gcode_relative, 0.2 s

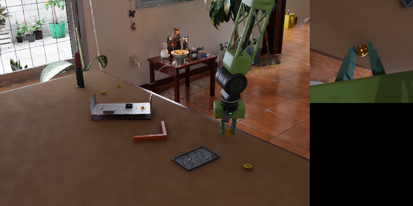R 765 34 34, 7 -16 -99, 92 39 0, 28. Base. Camera 427 1304 725, 42 -82 -39, -90 -44 -4

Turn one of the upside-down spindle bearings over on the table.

G91 G1 X1.8 Y-1.3 Z-2.7 A-3.9 B-1.7 C-0.7 S27.3
